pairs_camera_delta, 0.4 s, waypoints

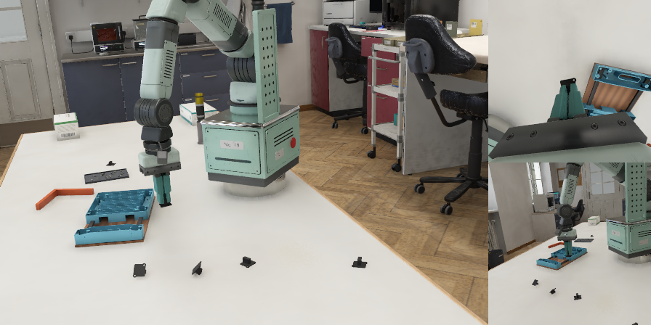R -206 90 1393, 6 95 30, -90 18 -40, 7. Camera 1347, -6 -95 -30

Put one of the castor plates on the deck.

position x=-58 y=-11 z=+75 rotation rx=+1.3 ry=+14.4 rz=+4.6 grip=-6
